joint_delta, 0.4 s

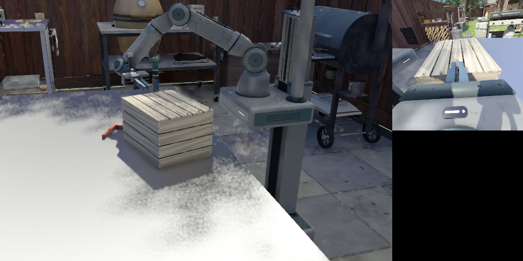R joints 25 57 6 83 51 103 35, 553 -5 215, -26 95 -16, 96 27 -1, 6. Torso joints 528. Base. Camera 855 1555 662, -30 -88 -37, -95 31 2

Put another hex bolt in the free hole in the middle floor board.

R500501500504499496496494 B500500500
